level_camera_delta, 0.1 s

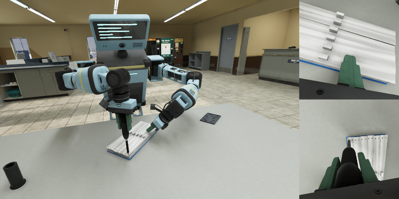R -118 306 550, 2 100 0, -93 2 36, 34. L -22 425 719, -64 70 30, 43 0 90, 0. Base. Camera 474, -1 32 95, 100 4 0

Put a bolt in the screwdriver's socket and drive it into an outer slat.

R501500500500500500466 L500500500
